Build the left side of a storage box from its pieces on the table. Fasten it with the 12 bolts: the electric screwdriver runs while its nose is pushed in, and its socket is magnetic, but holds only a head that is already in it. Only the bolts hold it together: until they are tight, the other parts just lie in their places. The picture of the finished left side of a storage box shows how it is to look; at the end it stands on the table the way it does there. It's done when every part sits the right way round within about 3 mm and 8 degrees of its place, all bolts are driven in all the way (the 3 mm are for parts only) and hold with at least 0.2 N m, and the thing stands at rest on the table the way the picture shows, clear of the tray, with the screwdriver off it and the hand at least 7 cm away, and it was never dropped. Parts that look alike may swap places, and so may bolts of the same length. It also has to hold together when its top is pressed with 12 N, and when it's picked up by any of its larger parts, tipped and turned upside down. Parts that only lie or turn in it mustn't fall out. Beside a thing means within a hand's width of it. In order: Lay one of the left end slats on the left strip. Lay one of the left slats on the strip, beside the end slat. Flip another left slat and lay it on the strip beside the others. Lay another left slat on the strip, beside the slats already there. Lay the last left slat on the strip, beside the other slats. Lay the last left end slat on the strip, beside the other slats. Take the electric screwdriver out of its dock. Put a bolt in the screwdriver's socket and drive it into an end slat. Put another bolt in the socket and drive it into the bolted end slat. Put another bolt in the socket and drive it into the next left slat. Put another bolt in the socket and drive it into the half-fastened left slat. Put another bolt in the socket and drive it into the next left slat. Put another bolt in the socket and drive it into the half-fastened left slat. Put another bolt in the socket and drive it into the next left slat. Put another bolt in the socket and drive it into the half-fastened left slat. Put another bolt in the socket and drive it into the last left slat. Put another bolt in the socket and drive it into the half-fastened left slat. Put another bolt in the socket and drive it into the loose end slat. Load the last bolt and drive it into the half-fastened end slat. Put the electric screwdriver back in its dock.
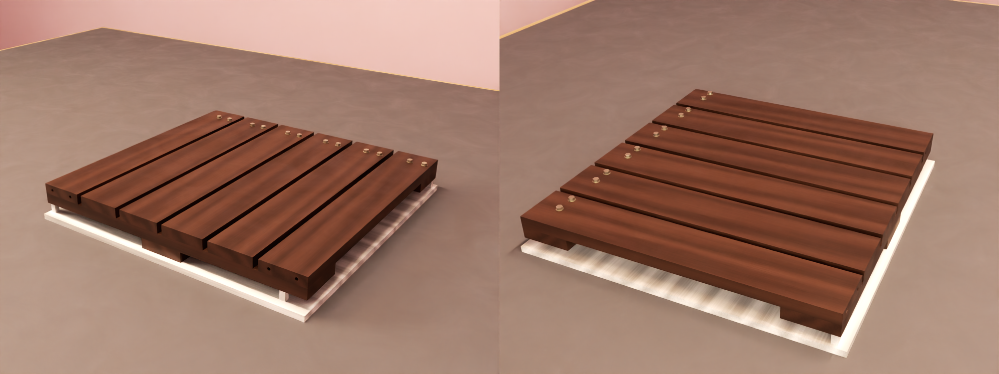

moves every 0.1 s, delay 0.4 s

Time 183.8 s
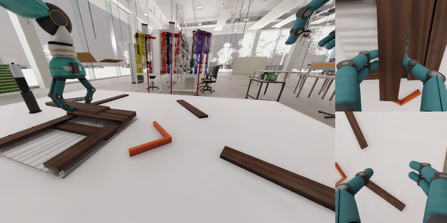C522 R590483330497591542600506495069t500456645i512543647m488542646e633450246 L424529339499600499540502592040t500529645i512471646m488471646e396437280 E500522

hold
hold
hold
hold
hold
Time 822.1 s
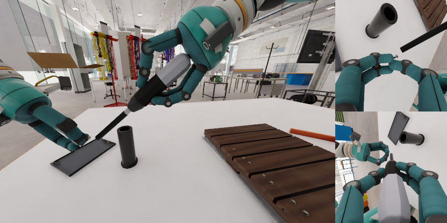C520 R493506300424565498564575519018t500482644i512517646m488519646e610459284 L459534297564577505566448446000t500504629i512496631m488497630e371458248 E496520

R496499501499499500500
R497500500
R497500500 L500499500
R497500500
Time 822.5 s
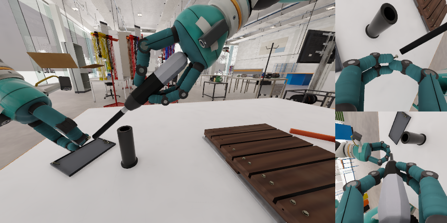C520 R492506300424565496563575519018t500482644i512517646m488519646e608460285 L459534297564577505566448446000t500504629i512496631m488497630e371458248 E496520

R498501500499501500500
R498501500497502500500
R498501500493505500500
R499501500489509499500
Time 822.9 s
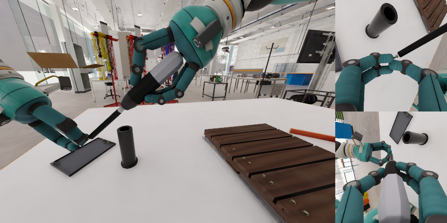C520 R490506301424565495563575519018t500482644i512517646m488519646e607460287 L459534297564577505566448446000t500504629i512496631m488497630e371458248 E496520

R499500500485513498500
R499499500482515498500e497491501
R499500500481516498500
R499500501480517498500
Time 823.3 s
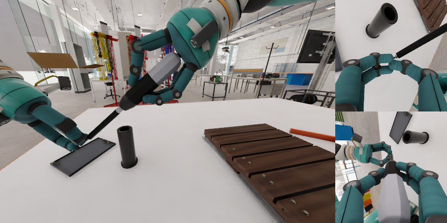C520 R489506301424565494564576512018t500482644i512517646m488519646e606461287 L459534297564577505566448446000t500504629i512496631m488497630e371458248 E496520

R499500501480517498500
R500500500480517498500
R500500500480517498500 Lt500492494i500508495m500507496
R499499501481517498500t500527486 Lt500494496i500506497m500505497
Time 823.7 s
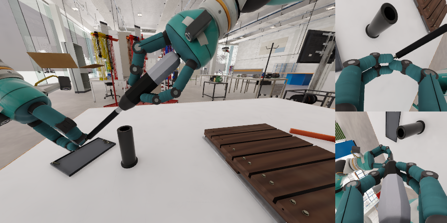C520 R489506301425565494565573479018t500482644i512517646m488519646e605458287 L459534297564577505566448446000t500504629i512496631m488497630e371458248 E496520

R499499502483515498500 Lt500497498i500504498m500502499
R499499501485512498500 Lt500500499i500501500m500499501
R500500501489509499500 Lm500499500
R500500500493506499500 Lt500496497i500504498m500503498
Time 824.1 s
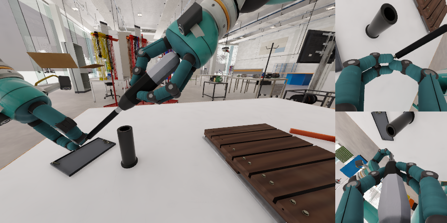C520 R489506301425566494557559443018t500482644i512517646m488519646e605455287 L459533297564577505566448446000t500504629i512496631m488497630e371458248 E496520

Lt500498499i500502499m500501499
R500499500500501500500
hold
hold
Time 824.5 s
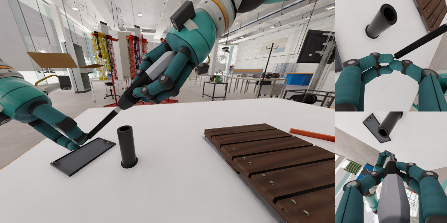C520 R489506302425566493545542422018t500482644i512517646m488519646e604454288 L459533297564577505566448446000t500505630i512496631m488497631e371458248 E496520

Lt500498498
Lt500497498i500503498
Lm500502499
hold
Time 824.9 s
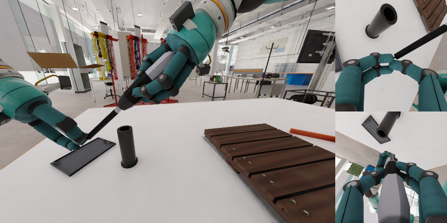C520 R489506302426566493543540419018t500482644i512517646m488519646e604453288 L459533297564577505566448446000t500505630i512496631m488497630e371458248 E496520

hold
Lt500496498
hold
Li500504498
Lt500497498i500503498
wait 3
Lt500500498i500501498m500499499
Lt500504499i500497499m500496500
Lt500506500i500495500m500494500
Li500495501
Li500496501
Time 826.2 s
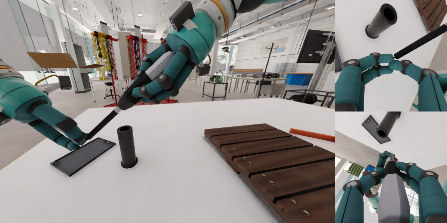C520 R489506302426566493543540419018t500482644i512517646m488519646e604453288 L459533297564577505566448446000t500505630i512496631m488497630e371458248 E496520

Lt500503500i500496500m500496500
R500499500 Li500498500
hold
hold
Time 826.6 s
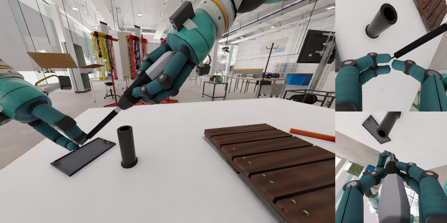C520 R489506302425566493543540419018t500482644i512517646m488519646e604453288 L459533297564577505566448446002t500510629i512491631m488491630e371458248 E496520

Lt500501500i500499500m500499500
hold
R502498500 L499499500
R505496500 L497497500
R510494501501499499500 L495494500
R518493503504496496500 L490491501500499502500
R525492506507493492500e510489490 L484490504500496504500
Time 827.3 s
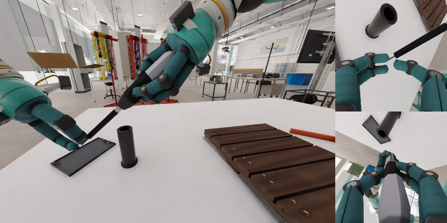C520 R489506302426566493543540419018t500482644i512517646m488519646e604453288 L459533297564577505566448446008t500513629i512488631m488488630e371458248 E496520

R531493510511489489500 L476490509500493506500
R535496513513486486500 L469492514501490509500
R539499514513484483500 L463494516501487512500
R540497514514483483500 L460493517501485513500
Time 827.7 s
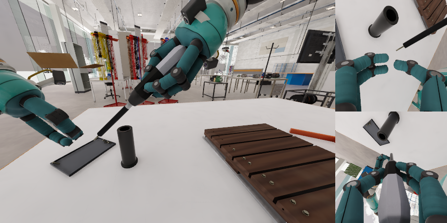C520 R495504303429570493548542423018t500482644i512517646m488519646e607452285 L455530297562578506568449447008t500513629i512488631m488488630e370456246 E496520

R541497513513482483500 L459493518502484513500
R541497513511480482500e501488495 L459493519503484513500
R541498514510480481500 L459493520504483513500
R539499514509480482500 L460492521504483513500
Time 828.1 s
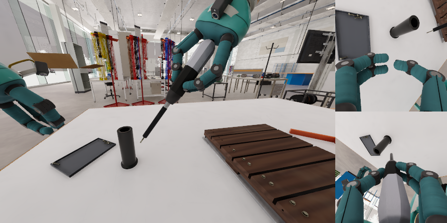C520 R511503308447585494572541444018t500482644i512517646m488519646e610448282 L441528303549586516582461459008t500513629i512488631m488488630e368452240 E496520

R539502514507479482500 L459493520504483512500
R537501514506480482500 L460491519506484511500
R531503511504483484500 L464493516506486510500
R523506508503487488500 L471495512504489509500
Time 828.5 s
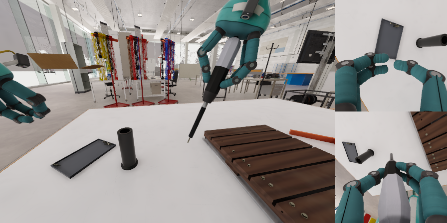C520 R529503314472596498593526474018t500482644i512517646m488519646e611444279 L422526312526592530596479480008t500513629i512488631m488488630e367449236 E496520

R514510505502492493500 L479497509503492506500
R508511502501496496500 L487498506502495504500
R503508500 L494499502501497502500
R500504500
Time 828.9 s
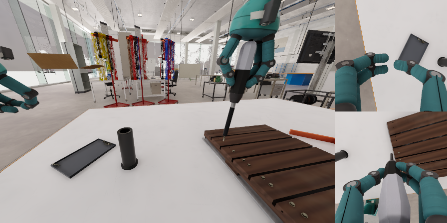C520 R544505319496600500600504502018t500482644i512517646m488519646e610443279 L405522320504592540600495501008t500513629i512488631m488488630e367448234 E496520

R499502500
hold
hold
hold
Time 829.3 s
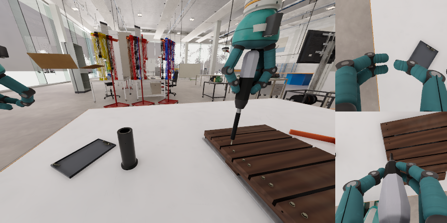C520 R548509320501600501600499508018t500482644i512517646m488519646e610445280 L400522322497591542600500508008t500513629i512488631m488488630e367448235 E496520

hold
hold
hold
hold
hold
